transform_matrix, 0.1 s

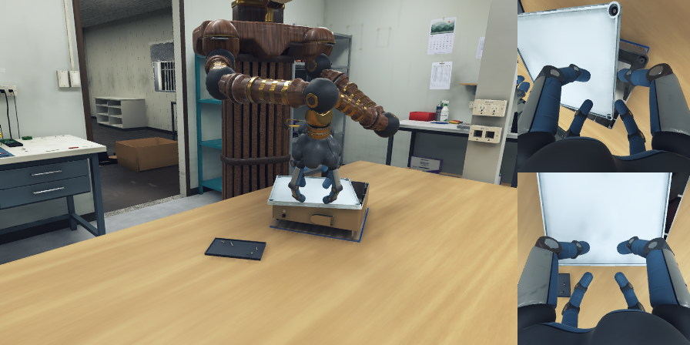R 819 -167 905, -31 16 -94, 92 30 -25, 75, tips 0 -48 179, 47 0 178, 0 47 178, -47 0 178. L 580 -32 911, 30 -16 -94, -92 -29 -24, 75, tips 0 49 178, 46 0 178, 0 -46 178, -46 0 178. Base. Camera 1654 -655 1198, -91 34 -25, 35 94 1
right matrix: -0.242 0.921 -0.306 0.819 0.939 0.301 0.164 -0.167 0.243 -0.248 -0.938 0.905; gripper: 0.075; thumb: 0.000 -0.048 0.179; index: 0.047 0.000 0.178; middle: 0.000 0.047 0.178; ring: -0.047 0.000 0.178
left matrix: 0.236 -0.925 0.299 0.580 -0.942 -0.293 -0.163 -0.032 0.238 -0.243 -0.940 0.911; gripper: 0.075; thumb: 0.000 0.049 0.178; index: 0.046 0.000 0.178; middle: 0.000 -0.046 0.178; ring: -0.046 0.000 0.178
base: 0.000 0.000 0.000

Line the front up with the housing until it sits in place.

right matrix: -0.244 0.923 -0.299 0.819 0.940 0.301 0.162 -0.167 0.240 -0.242 -0.940 0.904; gripper: 0.080; thumb: 0.000 -0.050 0.179; index: 0.050 0.000 0.178; middle: 0.000 0.050 0.179; ring: -0.050 0.000 0.179
left matrix: 0.245 -0.923 0.298 0.579 -0.939 -0.302 -0.165 -0.036 0.242 -0.239 -0.940 0.906; gripper: 0.080; thumb: 0.000 0.050 0.179; index: 0.049 0.000 0.178; middle: 0.000 -0.050 0.178; ring: -0.050 0.000 0.179
